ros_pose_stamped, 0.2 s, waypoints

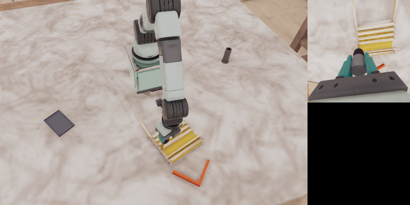R 465 -90 196, -13 -5 -99, -36 93 0, 36. Camera 901 -280 1010, -59 19 -78, 30 95 0
pose: {position: {x: 0.4650, y: -0.0895, z: 0.1958}, orientation: {x: 0.181, y: -0.981, z: 0.012, w: 0.069}}
gripper: {position: 0.0357}

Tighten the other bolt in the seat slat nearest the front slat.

pose: {position: {x: 0.4773, y: -0.0840, z: 0.1947}, orientation: {x: 0.180, y: -0.978, z: 0.019, w: 0.106}}
gripper: {position: 0.0002}
